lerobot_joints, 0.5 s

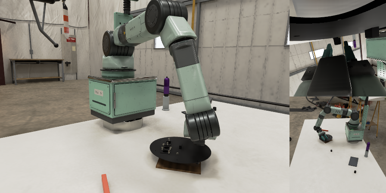R joints 11 74 1 81 39 83 18, 404 36 830, -52 74 -43, -82 -58 0, 40. Camera 806 -572 1091, -74 65 -19, 66 75 2
{"j1.pos": 11.4, "j2.pos": 74.2, "j3.pos": 1.0, "j4.pos": 81.3, "j5.pos": 38.6, "j6.pos": 83.1, "j7.pos": 17.5, "grip.pos": 43}

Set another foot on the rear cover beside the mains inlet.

{"j1.pos": 0.9, "j2.pos": 62.1, "j3.pos": -0.3, "j4.pos": 93.5, "j5.pos": 36.4, "j6.pos": 68.0, "j7.pos": 18.6, "grip.pos": 68}
